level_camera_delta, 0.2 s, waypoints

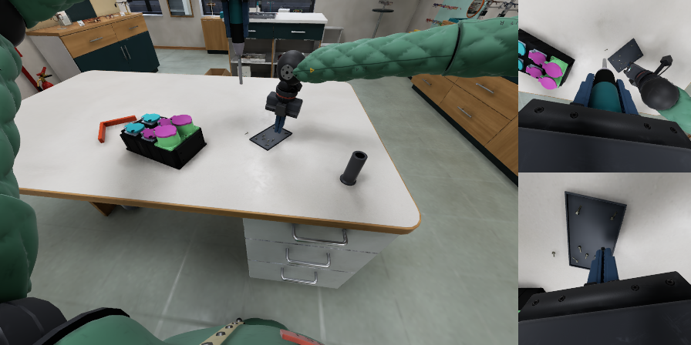R 71 391 600, -11 99 3, 93 11 -35, 2. L -60 108 650, 1 100 0, 99 -1 -10, 36. Base. Camera 442, 0 72 70, 100 0 0

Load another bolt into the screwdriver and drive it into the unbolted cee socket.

R503516511497512490501 L499499500499501500495 B500500500
